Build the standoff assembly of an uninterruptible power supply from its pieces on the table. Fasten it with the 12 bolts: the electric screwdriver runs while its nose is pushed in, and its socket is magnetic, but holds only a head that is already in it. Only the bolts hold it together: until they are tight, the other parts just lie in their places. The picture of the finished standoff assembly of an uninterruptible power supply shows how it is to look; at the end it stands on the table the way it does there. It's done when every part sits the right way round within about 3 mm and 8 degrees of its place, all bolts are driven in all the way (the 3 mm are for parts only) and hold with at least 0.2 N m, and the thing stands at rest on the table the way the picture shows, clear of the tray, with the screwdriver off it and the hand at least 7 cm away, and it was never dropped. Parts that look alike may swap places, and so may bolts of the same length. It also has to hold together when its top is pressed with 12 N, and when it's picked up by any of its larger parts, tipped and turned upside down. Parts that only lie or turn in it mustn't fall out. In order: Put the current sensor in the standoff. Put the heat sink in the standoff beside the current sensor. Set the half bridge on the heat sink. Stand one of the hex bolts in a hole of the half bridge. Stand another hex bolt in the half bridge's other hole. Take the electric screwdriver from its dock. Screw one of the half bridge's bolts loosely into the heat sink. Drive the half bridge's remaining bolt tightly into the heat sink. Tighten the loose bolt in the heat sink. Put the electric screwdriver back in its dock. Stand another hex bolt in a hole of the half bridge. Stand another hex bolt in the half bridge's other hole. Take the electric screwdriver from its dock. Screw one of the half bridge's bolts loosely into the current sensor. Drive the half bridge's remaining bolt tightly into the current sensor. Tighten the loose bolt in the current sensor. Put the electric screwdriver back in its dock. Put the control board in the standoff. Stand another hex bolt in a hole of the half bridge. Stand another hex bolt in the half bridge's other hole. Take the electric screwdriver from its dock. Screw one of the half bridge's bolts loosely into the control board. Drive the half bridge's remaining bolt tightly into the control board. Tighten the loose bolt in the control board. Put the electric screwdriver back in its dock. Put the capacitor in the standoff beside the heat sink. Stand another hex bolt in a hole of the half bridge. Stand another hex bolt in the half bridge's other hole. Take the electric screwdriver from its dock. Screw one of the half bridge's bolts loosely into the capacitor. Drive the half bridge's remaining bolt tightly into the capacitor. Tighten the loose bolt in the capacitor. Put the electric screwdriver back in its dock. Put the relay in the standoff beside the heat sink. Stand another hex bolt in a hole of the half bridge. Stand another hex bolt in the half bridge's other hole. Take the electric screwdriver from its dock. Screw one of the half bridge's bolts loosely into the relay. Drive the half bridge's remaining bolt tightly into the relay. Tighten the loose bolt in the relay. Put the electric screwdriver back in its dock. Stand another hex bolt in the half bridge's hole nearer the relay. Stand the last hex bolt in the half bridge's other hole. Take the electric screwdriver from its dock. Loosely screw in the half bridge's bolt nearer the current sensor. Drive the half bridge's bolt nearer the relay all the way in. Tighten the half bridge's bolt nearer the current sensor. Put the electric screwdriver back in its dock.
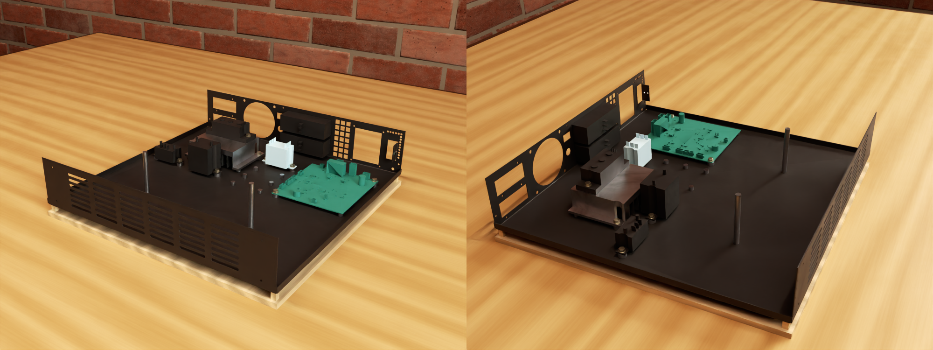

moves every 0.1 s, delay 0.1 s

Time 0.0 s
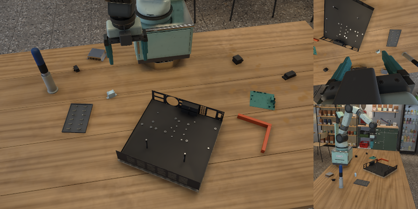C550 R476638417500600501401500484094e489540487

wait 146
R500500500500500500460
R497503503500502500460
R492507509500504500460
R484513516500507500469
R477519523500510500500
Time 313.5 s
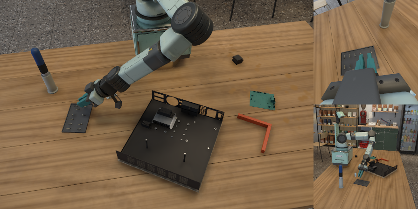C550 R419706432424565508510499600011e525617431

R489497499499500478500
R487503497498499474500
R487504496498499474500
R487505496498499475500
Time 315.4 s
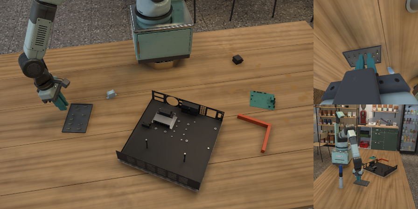C550 R403709428521598499505500600011e429589465

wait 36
R501500501500500503500
R502501502500499508500
R504501503500499516500
R506501504500499524500
R508500505501499529500
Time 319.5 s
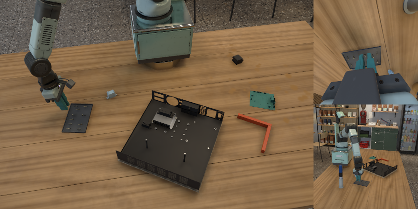C550 R404709429509600500504500600011e434585462

R508498506501499529500
R508497506500499529500
R507497506501499528500
R507496505501499528500
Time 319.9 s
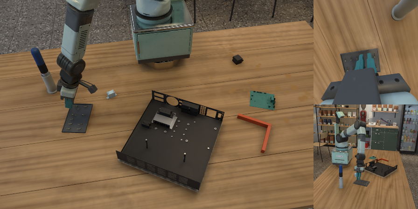C550 R408709432466594500502501600011e462581444

R507496505501499529500
R507496505501499528500
R506500503501499522500
R504506502501499515500e548550497
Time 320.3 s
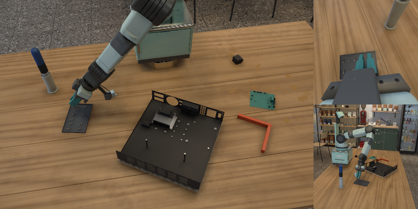C550 R411708434432573500500500600011e502601429

R501507501501500508500
hold
hold
hold
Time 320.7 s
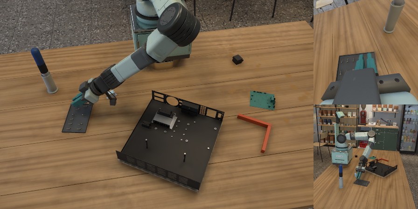C550 R412710434422563500500499600011e515615429

hold
R500501500
hold
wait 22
R500502500
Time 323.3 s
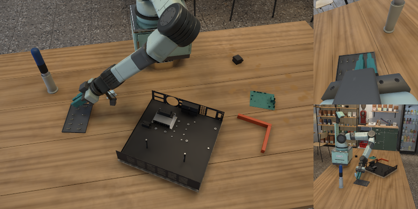C550 R412710434422563500500499600011e515616429

R501504500
R501505500
R500505500
R500504500
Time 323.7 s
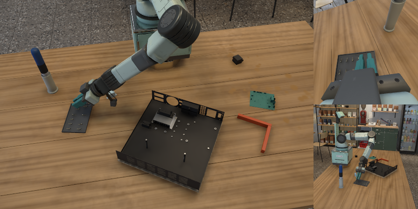C550 R412712434422563500500499600011e515617428

R500504500
R500505500
R500505501
R500504501
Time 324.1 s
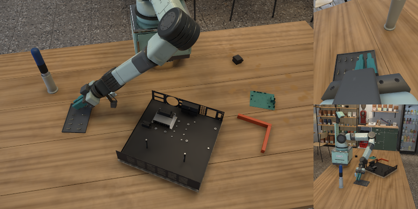C550 R412714434422563500500499600011e515619428

R500505500
R500506500
R500505500
R500505500
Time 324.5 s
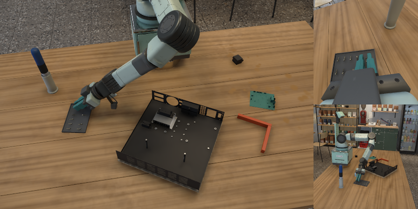C550 R412716435422563501500499600011e515621428

R500506500
R500506500
R500505500
R500500500
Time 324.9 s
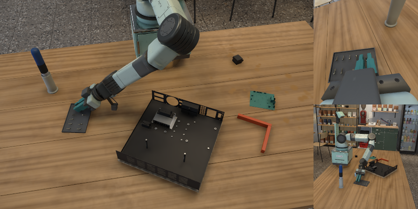C550 R412718434422563500500499600011e515623428

hold
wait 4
R500500500500500500497
hold
hold
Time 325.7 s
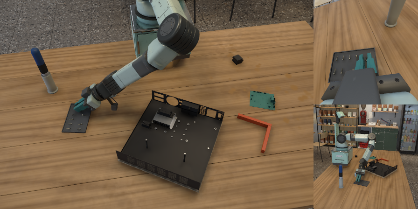C550 R412718434422563500500499600011e515623428

R500500500500500500507
R500500500500500500497
hold
hold
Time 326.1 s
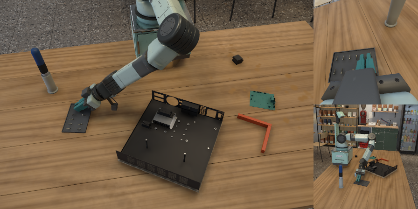C550 R412718434422563500500499600008e515623428

hold
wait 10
R500498500
R500493500
R504486499502499499500
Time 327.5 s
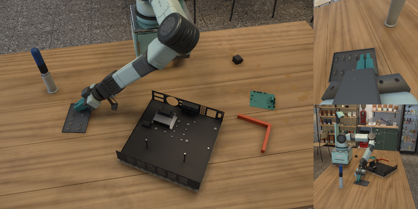C550 R412717435422563500500499600006e515623428

R512476498507495498500
R523473496514489497500
R535479493521484496500
R543485491526480495500
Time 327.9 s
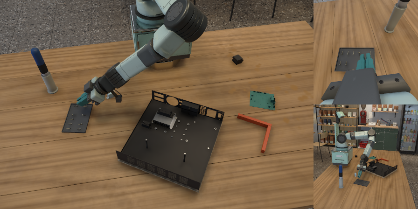C550 R420707433425566501488484598006e520613430

R546489490528478494500
R546491490527478494500
R546493491526477494500
R547494491527476493500
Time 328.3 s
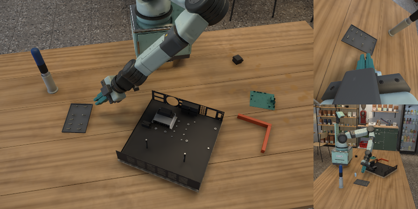C550 R440702429430571505455451574006e536604438

R547495490526476493500
R546495490525476493500
R547496491525475492500
R546496491524476491500
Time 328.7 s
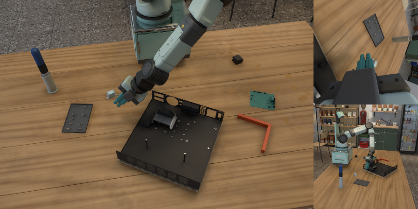C550 R460700425435576508429436529006e543594446

R546496490524475491500
R546497490523474491500
R546498491522474491500
R547498491522474490500
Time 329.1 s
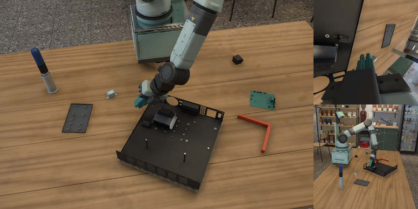C550 R481698421442580512420445476006e541584451

R546499491521474490500
R546501491520473490500
R547503491520473489500
R545504491519473489500
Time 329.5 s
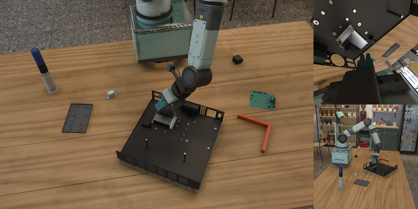C550 R499698417447583516430468436006e537579451

R539506493517475490500
R530509495513480492500
R515513498507489495500
R503514501503495497500
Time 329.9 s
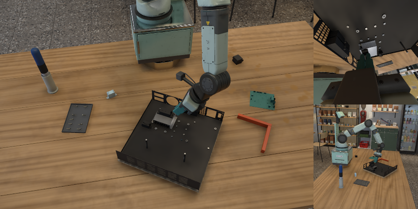C550 R517701414453586519458498409006e534582447

hold
R499502500500500500500
hold
R500500500
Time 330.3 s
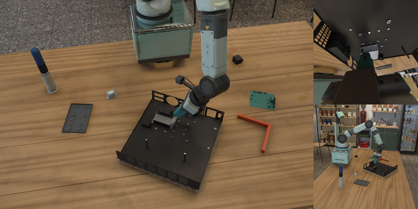C550 R517704414454587519461500408006e533584446

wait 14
R499501501
R497503501
R496504502
R496503502
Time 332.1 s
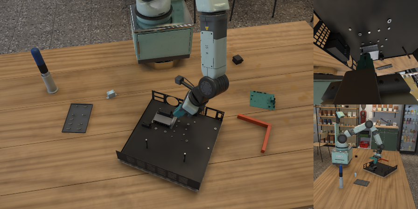C550 R516705415454587519460500408006e533584446

R496503502
R496503502
R497503501
R499503500
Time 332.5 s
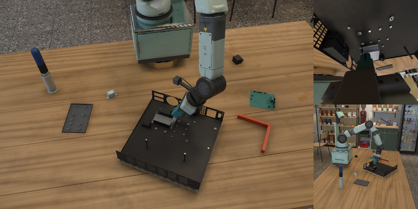C550 R514706416454587519460500408006e533585445

R500502500
hold
R500501500
hold
R500501500
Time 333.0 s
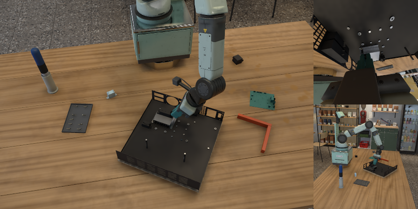C550 R514707416454587519460500408006e533586445

R500501501
R500501501
R500501500
hold
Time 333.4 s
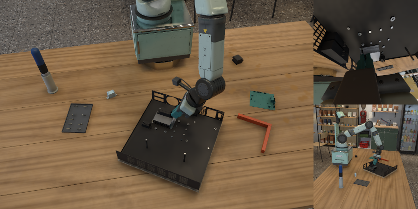C550 R514707416454587519460500408006e533586445

R500501499
hold
hold
hold
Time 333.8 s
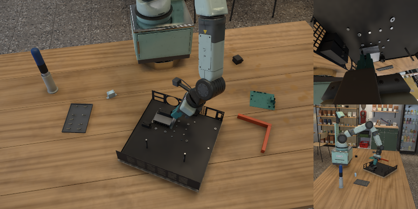C550 R514708416454587519460500408006e533586445

hold
R500501501
R500502501
R500502500
R500502500
R500502500
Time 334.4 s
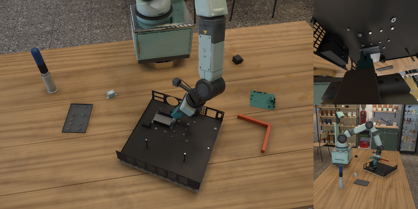C550 R514708416454587519460500408006e534587444

R500502500
R500502500
R500502500
hold
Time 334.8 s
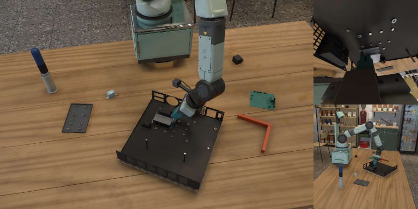C550 R514709416454587519460500408006e534587444

hold
R500500500
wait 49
R500499500500500500509
hold
hold
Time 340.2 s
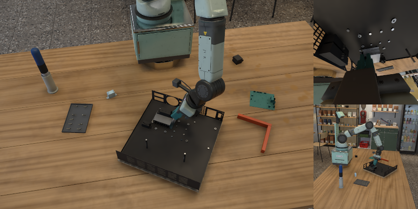C550 R514709416454587519460500408006e534587444

hold
hold
R501497500
R501492499
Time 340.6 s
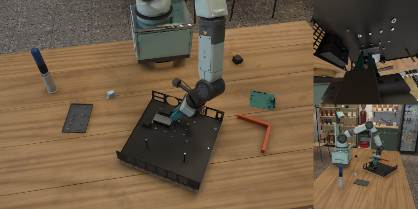C550 R514709416454587519460500408015e534587444

R497485499497504502500
R490480499494510504496
R477485499489518507500
R464495500484525510500
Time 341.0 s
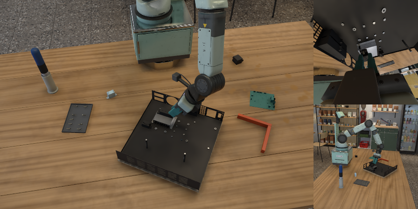C550 R511702415453586518451492413015e533583447

R458501500481528511500
R458503500480527510500
R458503500479527510500
R457502499479527510500
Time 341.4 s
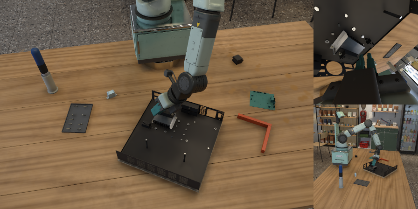C550 R493703415446583515425461447011e536584448

R458502499478527510500
R457502500478526510500
R457502500477525509500
R457502500476526509500
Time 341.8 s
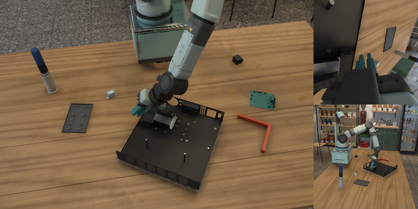C550 R474703415439579511421439497011e540590446

R457502500476525508500
R457502500476525508500
R459502500475524508500
R458503499474524508500
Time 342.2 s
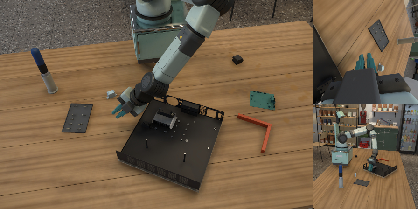C550 R457704415434575508434438542011e540600442

R458502499474523507500
R458502499474522507500
R458502500474522506500
R458502500473522506500
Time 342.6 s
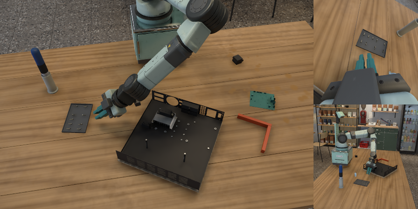C550 R436706415427569504468461587011e537611437

R463502500475519505500
R467504501478516505500
R477507500484511503500
R488511500491506502500
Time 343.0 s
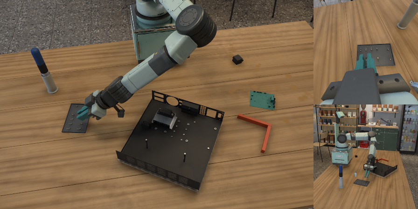C550 R420707415423564501496494600011e529619433

R495508500
hold
hold
hold
hold
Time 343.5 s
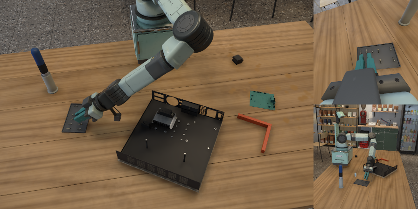C550 R418710415422563500500499600011e527624431

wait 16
R500501500
R500504500
R500506500
R500506500
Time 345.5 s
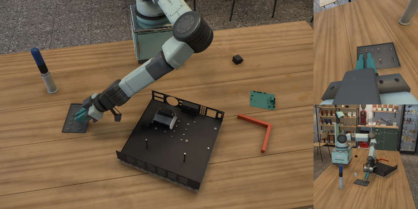C550 R418711415422563500500499600011e527624431

R500505500
R500505500
R500506500
R500506500
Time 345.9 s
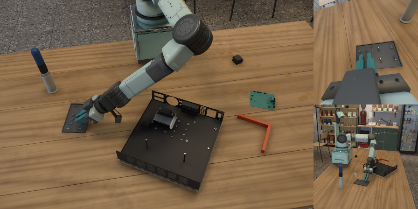C550 R418713415422563500499499600011e527627431

R500506500
R500506500
R500505500
R501505500
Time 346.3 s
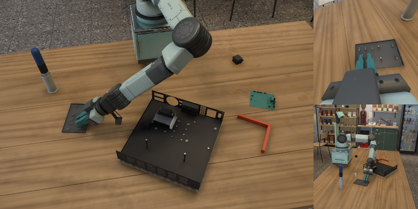C550 R418716415422563500500499600011e526629431

R501506499
R500506499
R500504500
R500500500
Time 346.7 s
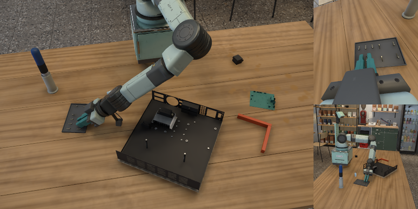C550 R418718415422563500499499600011e527631432

hold
hold
hold
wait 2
R500500501500500500497
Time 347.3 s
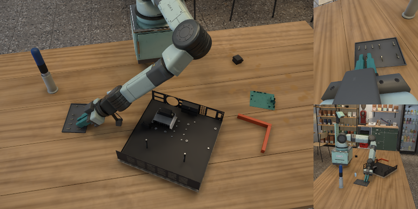C550 R419718415422563500500499600011e527631431

hold
R500500500500501500497
R500500500
hold
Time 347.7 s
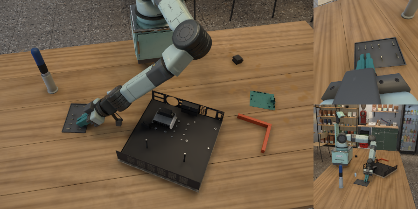C550 R419718415422563501500499600006e527631432

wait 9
R500499500
R500495500
R501489500499500499500
R510481501498500494500
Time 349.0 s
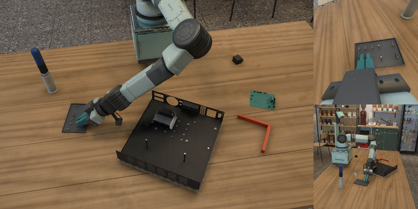C550 R419716415422563501500499600006e527630432

R521477503496501489500
R535483506494503481500
R547492507492505474500
R553495506491506471500
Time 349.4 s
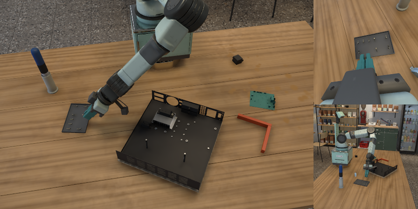C550 R428709416434575498503505600006e520605432

R555496507492506470500
R555494507493506470500
R554493507494506470500
R555492507494507469500
